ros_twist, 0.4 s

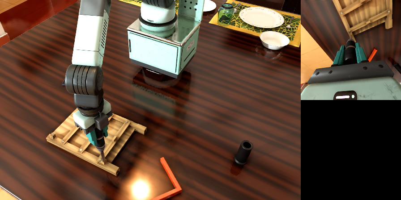R 582 82 177, 0 0 -100, -98 21 0, 31. Camera 919 451 813, -61 -34 -71, -49 87 0

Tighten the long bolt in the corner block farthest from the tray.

twist: {linear: {x: 0.000, y: 0.000, z: 0.000}, angular: {x: 0.00, y: 0.00, z: 0.00}}
gripper: {position: 0.000}
